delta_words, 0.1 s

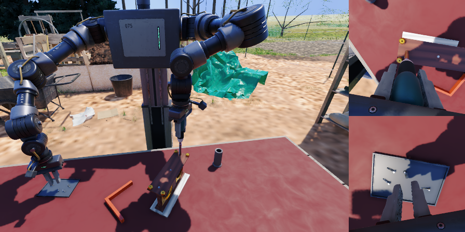R -544 608 527, 0 100 0, -93 0 -36, 16. L 18 402 595, -1 100 0, -50 0 -87, 34. Base. Camera 665, -1 48 88, 100 2 0

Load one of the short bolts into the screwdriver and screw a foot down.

R down 1 close 6 L right 0 tipaway 0 close 9 B500500500
